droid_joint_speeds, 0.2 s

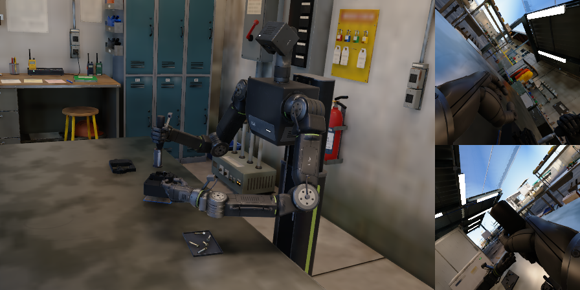R joints 10 23 0 104 112 -60 15, 474 -123 263, -25 97 6, 95 24 18, 0, tips 31 54 86, 16 29 61, 4 27 61, -8 23 58, -18 23 58. L joints 11 27 -22 90 129 -32 -2, 535 86 157, 4 -99 14, -100 -3 2, 9, tips 15 -24 90, 15 -55 92, 5 -37 62, -8 -34 56, -18 -33 50. Torso joints 711. Base. Camera 1020 1390 699, -43 -86 -28, -90 43 6

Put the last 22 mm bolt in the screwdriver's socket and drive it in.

[0.00, 0.00, 0.00, 0.00, 0.00, 0.00, 0.00, 1.00, 0.000, 0.000, 0.000, 0.000, 0.000, 0.000, 0.000, 0.000, 0.000, 0.000, 0.000, 0.000, 0.000, -0.005, 0.000, 0.00, 0.00, 0.00, 0.00, 0.00, 0.00, 0.00, 0.89, 0.000, 0.000, 0.000, 0.000, 0.005, -0.003, 0.000, 0.000, 0.000, 0.000, 0.000, 0.000, 0.000, 0.000, 0.000, 0.000, 0.000, 0.000, 0.00]
